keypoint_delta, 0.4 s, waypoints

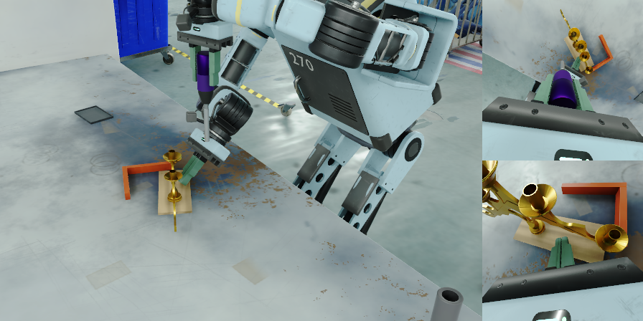R -137 661 1107, -59 69 -41, -56 1 83, 0. L -74 380 1055, -1 100 -2, -80 0 60, 36. Base. Camera 1442, 0 48 88, 100 -1 0

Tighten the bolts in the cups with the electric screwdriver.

R499506500504504498498504506 L499499500530501478472501521 B500500500
